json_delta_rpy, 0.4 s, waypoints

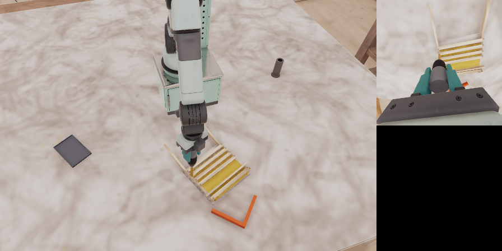R 406 -111 193, -1 0 -100, -38 92 1, 36. Camera 901 -280 1010, -59 19 -78, 30 95 0

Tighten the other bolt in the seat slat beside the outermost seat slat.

{"arm": {"position": {"x": 0.3, "y": -2.2, "z": -3.2}, "rotation": {"roll": -0.2, "pitch": -0.1, "yaw": 0.0}, "grip": 0.00}}
